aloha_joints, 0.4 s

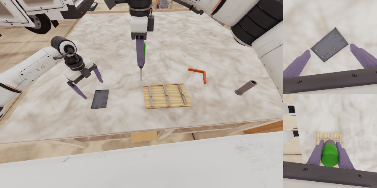R joints 101 13 -82 73 -83 103 -19, 507 -43 291, 0 -1 -100, 99 -16 0, 37. L joints 65 40 -63 86 -110 98 -83, 522 246 103, 0 0 -100, 83 -55 0, 128. Torso joints 357. Base. Camera 142 -7 555, 56 -6 -82, -11 -99 0
[1.140, 0.691, -1.107, 1.497, -1.915, 1.714, -1.453, 1.00, 1.758, 0.219, -1.434, 1.269, -1.447, 1.799, -0.335, 0.29, 0.357, 0.000, 0.000, 0.000]

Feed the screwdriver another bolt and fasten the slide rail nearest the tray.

[1.140, 0.691, -1.106, 1.498, -1.914, 1.714, -1.452, 1.00, 1.760, 0.176, -1.428, 1.244, -1.449, 1.798, -0.451, 0.21, 0.358, 0.000, 0.000, 0.000]
